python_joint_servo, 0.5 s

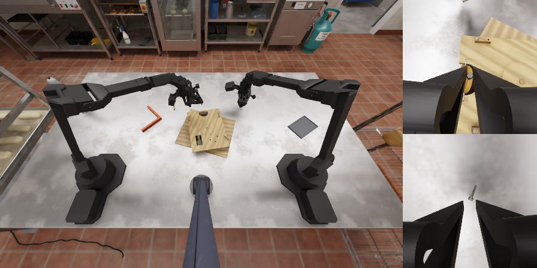R joints 30 29 86 0 65 136, 468 -238 792, 0 0 -100, -96 29 0, 13. L joints 46 26 81 32 45 -52, 404 3 888, 8 -63 -77, -99 -16 2, 6. Head 0 60. Camera -93 0 1412, 50 0 -87, 0 -100 0
right.servo_j([0.516, 0.503, 1.503, 0.002, 1.131, 2.381])
right.gripper.move(0.013)
left.servo_j([0.805, 0.450, 1.412, 0.561, 0.780, -0.901])
left.gripper.move(0.006)
head.move(0.001, 1.046)

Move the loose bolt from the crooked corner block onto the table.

left.servo_j([0.945, 0.671, 1.125, 0.456, 0.770, -0.697])
left.gripper.move(0.000)
